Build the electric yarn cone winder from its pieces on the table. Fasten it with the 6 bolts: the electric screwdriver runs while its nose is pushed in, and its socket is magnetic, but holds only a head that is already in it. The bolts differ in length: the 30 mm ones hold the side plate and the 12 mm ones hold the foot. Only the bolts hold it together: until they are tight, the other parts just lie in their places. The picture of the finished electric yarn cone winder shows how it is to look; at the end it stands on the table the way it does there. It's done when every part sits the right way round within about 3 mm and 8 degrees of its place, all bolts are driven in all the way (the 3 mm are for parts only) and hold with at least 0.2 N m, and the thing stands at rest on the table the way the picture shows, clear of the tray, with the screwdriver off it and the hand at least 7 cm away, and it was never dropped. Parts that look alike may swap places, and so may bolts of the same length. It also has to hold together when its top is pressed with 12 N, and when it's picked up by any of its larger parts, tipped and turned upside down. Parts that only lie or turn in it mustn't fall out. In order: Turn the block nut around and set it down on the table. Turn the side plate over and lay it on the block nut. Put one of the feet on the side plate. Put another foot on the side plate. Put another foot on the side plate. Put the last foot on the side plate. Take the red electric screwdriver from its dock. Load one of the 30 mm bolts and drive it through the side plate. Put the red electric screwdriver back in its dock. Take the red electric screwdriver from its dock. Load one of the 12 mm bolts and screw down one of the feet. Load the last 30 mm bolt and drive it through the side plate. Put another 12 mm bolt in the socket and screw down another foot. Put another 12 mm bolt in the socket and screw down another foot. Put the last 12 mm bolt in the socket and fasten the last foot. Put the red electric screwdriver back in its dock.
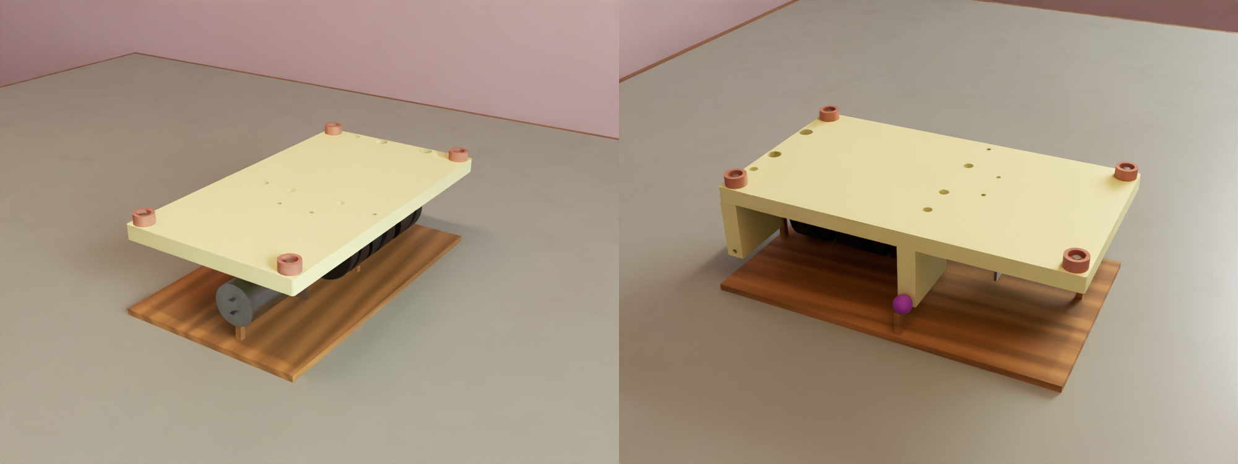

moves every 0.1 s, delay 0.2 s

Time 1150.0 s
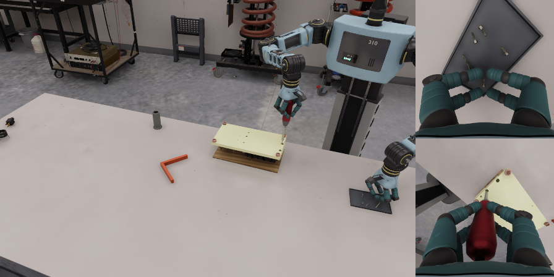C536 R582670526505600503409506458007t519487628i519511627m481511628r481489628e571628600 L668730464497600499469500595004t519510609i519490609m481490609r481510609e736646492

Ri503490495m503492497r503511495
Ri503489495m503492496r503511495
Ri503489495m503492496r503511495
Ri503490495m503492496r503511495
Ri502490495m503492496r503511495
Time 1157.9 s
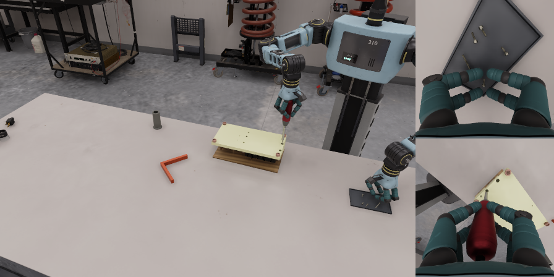C536 R582670526505600503409506458007t519487628i519511627m481511628r481489628e571628600 L668730464497600499469500595004t519510609i519490609m481490609r481510609e736646492

Ri502489495m502492497r502511495
Ri502489495m502492497r502511495
Ri502489495m502492496r502511495
Ri502489495m502492496r502511495
Ri502489495m502492496r502511495
Ri502489495m502492496r502511495
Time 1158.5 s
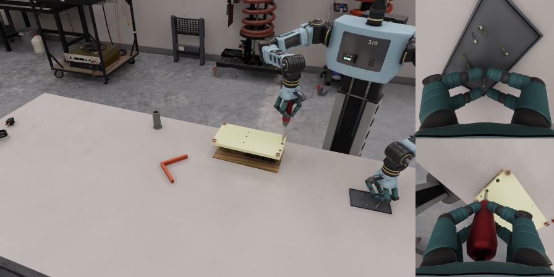C536 R582670526505600503409506458007t519487628i519511628m481511628r481489628e571628600 L668730464497600499469500595004t519510609i519490609m481490609r481510609e736646492

Ri502489495m502492497r502511495
Ri502489495m502492497r502511495
Ri502489495m502492497r502511495
Ri502489495m502492496r502511495
Ri502489495m502492496r502511495
Ri502489495m502492496r502511495
Ri502489495m502492496r502511495
